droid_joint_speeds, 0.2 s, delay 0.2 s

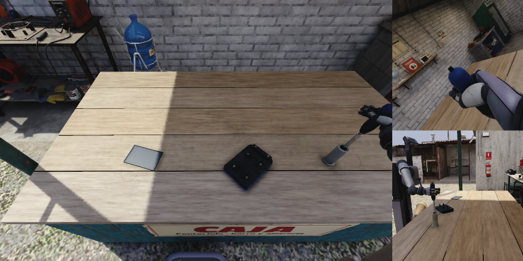R joints 137 56 -26 71 -69 54 127, 545 -565 279, 87 50 2, 50 -86 -8, 0, tips 12 40 101, 17 37 103, 4 39 102, -10 41 100. Torso joints 754. Base. Head 0 50. Camera 128 -4 662, 64 0 -77, 0 -100 0

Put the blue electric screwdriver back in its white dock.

[-0.08, 0.03, 0.07, -0.02, 0.02, 0.02, -0.04, 1.00, 0.000, 0.000, 0.000, 0.000, 0.000, 0.000, 0.000, 0.000, 0.000, 0.000, 0.000, 0.000, 0.000, 0.000, 0.000, 0.00, 0.00, 0.00]
